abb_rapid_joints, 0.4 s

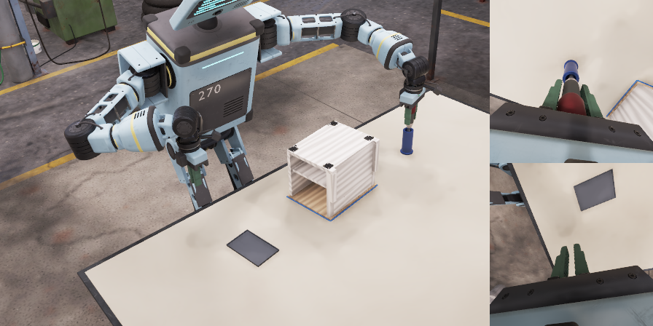R joints 93 65 -71 122 -92 98 -35, 398 -308 262, 0 0 -100, 100 0 0, 12. L joints 103 66 -103 70 -86 75 18, 492 555 149, -2 -1 -100, 26 -97 0, 36. Torso joints 476. Base. Camera 1652 -916 1272, -69 44 -57, 59 80 -10
T_ROB_R: MoveAbsJ [93.1,65.1,-70.9,121.5,-91.8,98.4,-34.8], vmax, fine, tool0;
T_ROB_R: g_MoveTo 11.6;
T_ROB_L: MoveAbsJ [103.2,65.8,-102.7,69.8,-85.6,74.8,18.4], vmax, fine, tool0;
T_ROB_L: g_MoveTo 35.7;
Set_torso [475.6];
Set_base [0.0,0.0,0.0];

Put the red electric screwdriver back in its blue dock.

T_ROB_L: MoveAbsJ [101.1,65.1,-102.9,68.7,-85.6,72.7,18.1], vmax, fine, tool0;
T_ROB_L: g_MoveTo 25.8;
Set_base [0.0,0.2,0.0];
